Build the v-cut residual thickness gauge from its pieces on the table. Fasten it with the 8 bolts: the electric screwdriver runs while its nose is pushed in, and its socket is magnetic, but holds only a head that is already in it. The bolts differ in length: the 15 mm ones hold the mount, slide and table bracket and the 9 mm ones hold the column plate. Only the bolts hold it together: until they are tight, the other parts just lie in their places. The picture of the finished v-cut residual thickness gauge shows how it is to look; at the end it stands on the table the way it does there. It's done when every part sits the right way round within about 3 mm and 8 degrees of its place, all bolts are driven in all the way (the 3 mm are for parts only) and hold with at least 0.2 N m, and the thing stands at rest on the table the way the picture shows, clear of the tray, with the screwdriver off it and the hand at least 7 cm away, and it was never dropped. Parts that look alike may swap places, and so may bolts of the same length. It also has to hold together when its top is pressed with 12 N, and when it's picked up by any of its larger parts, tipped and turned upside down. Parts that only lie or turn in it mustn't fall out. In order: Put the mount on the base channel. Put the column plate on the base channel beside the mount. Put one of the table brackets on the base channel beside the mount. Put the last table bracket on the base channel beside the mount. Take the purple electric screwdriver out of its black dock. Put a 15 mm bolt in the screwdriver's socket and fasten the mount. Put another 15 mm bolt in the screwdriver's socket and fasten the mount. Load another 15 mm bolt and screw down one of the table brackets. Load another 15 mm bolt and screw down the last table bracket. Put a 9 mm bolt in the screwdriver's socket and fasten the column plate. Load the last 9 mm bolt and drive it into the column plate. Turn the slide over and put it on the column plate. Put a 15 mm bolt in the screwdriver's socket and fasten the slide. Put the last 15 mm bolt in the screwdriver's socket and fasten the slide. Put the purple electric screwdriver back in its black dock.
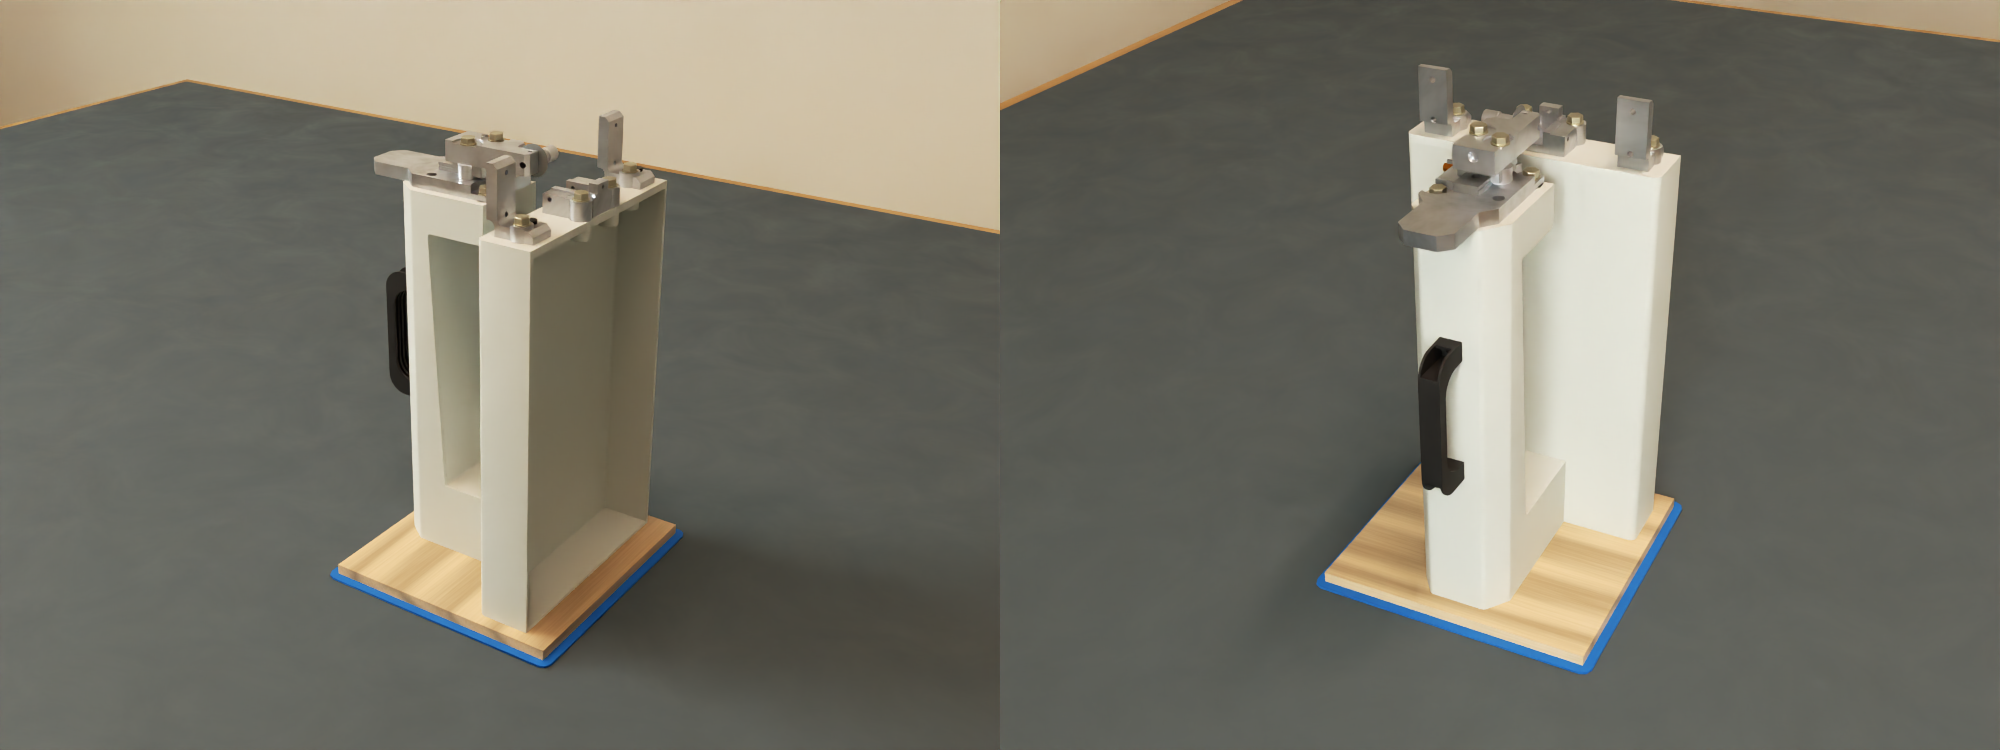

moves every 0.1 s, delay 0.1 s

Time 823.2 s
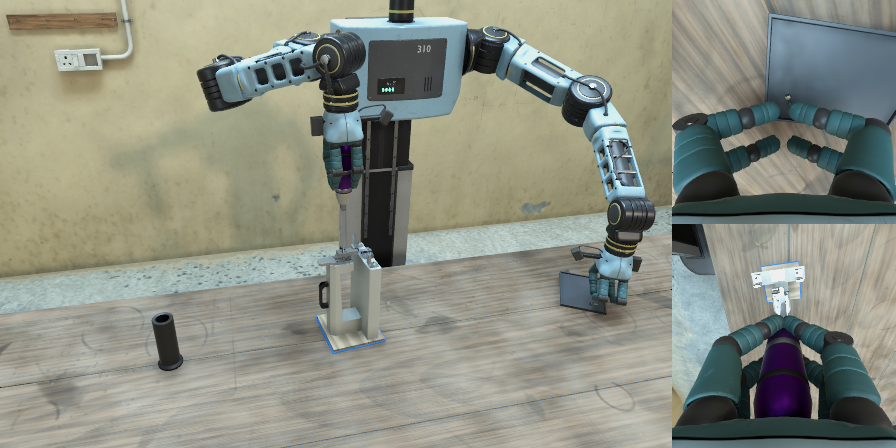C526 R504587469503600502523501403000t520493630i519505631m481508629r481492629e446553514 L652668491497600500523501597006t519511609i519489609m481489609r481511609e648571554

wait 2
R500497502
R500497501
hold
R501498500
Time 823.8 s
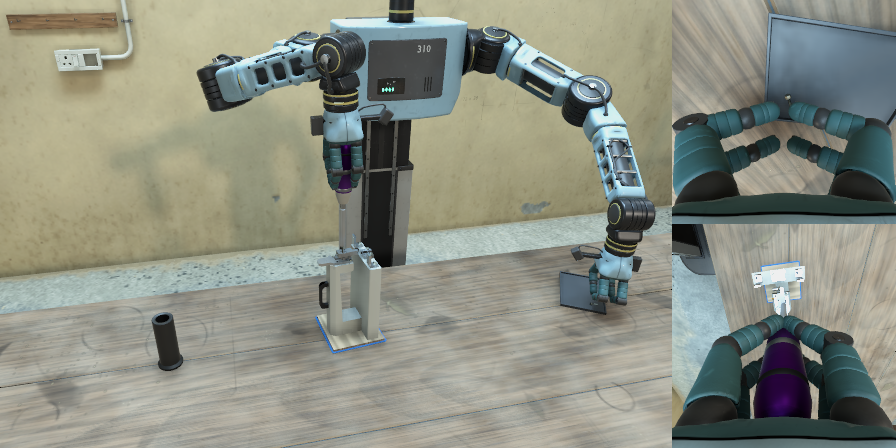C526 R504586469503600502523501403000t520493630i519505631m481508629r481492629e446552514 L652668491497600500523501597006t519511609i519489609m481489609r481511609e648571554

hold
hold
hold
hold
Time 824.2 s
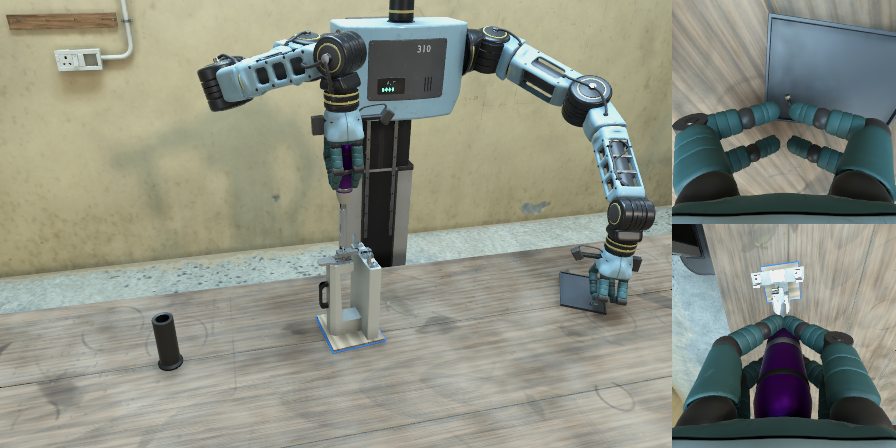C526 R505586469503600502523501403000t520493630i519505631m481508629r481492629e446552514 L652668491497600500523501597006t519511609i519489609m481489609r481511609e648571554

hold
hold
hold
hold
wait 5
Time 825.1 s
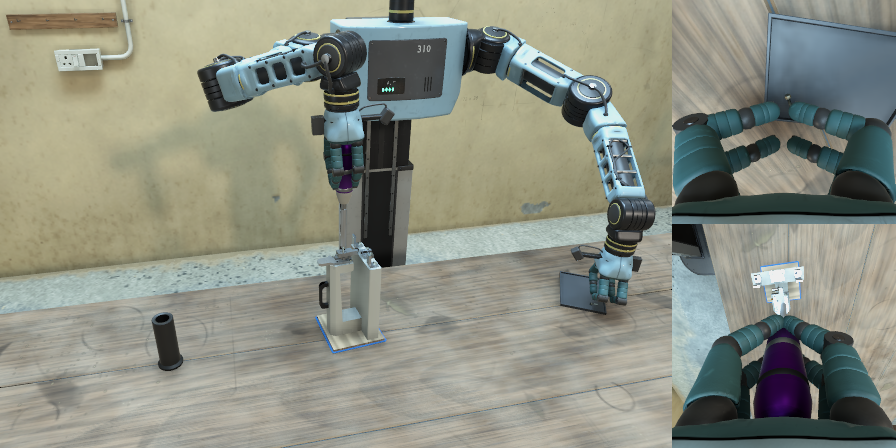C526 R505586469503600502523501403000t520493630i519505631m481508629r481492629e446552514 L652668491497600500523501597006t519511609i519489609m481489609r481511609e648571554

hold
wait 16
R499499502
R499500502
R499502502
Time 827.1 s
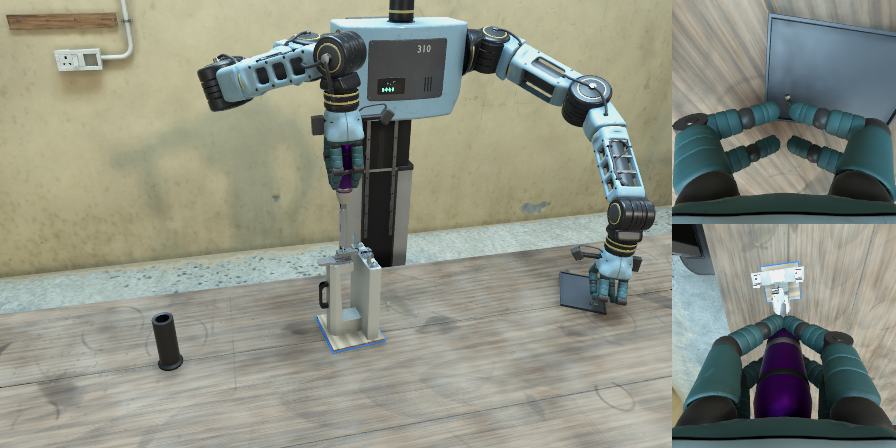C526 R505586469503600502523501403000t520493630i519505631m481508629r481492629e446552514 L652668491497600500523501597006t519511609i519489609m481489609r481511609e648571554

R499503501
R500503501
R500498501
hold
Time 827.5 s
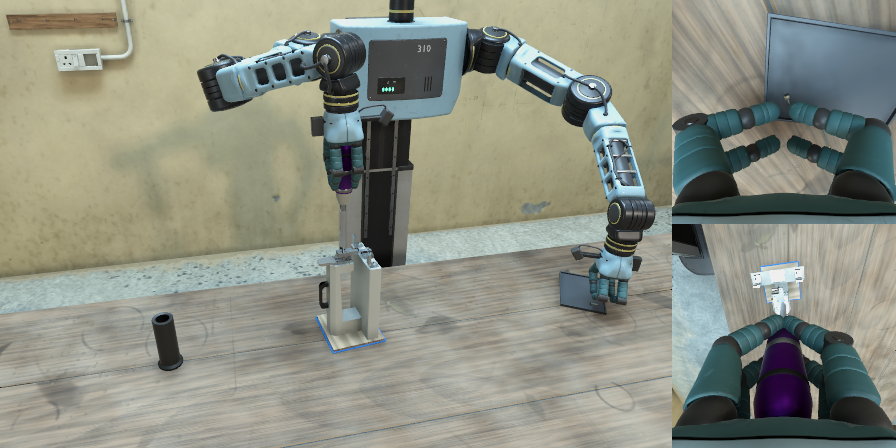C526 R505587469503600502523501403000t520493630i519505631m481507629r481492629e446553514 L652668491497600499523501597006t519511609i519489609m481489609r481511609e648571554

R499498501
hold
hold
hold
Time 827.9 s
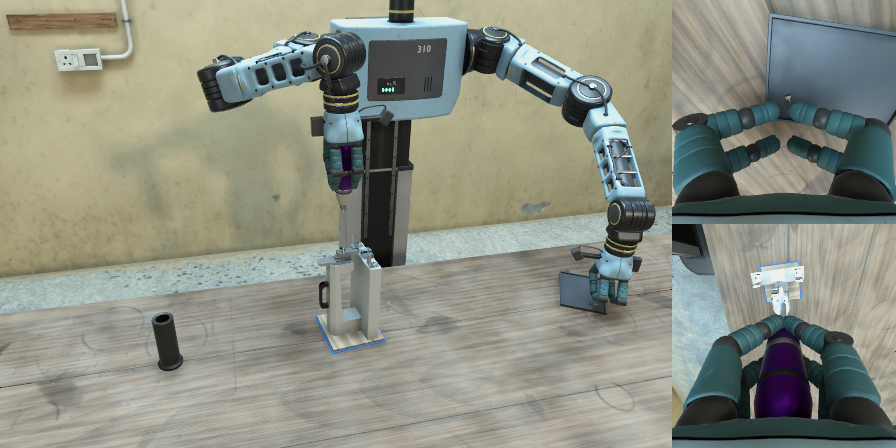C526 R505587469503600502523501403000t520493630i519505631m481508629r481492629e446553514 L652668491497600500523501597006t519511609i519489609m481489609r481511609e648571554

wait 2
R500498501
R500497501
R501497502
hold
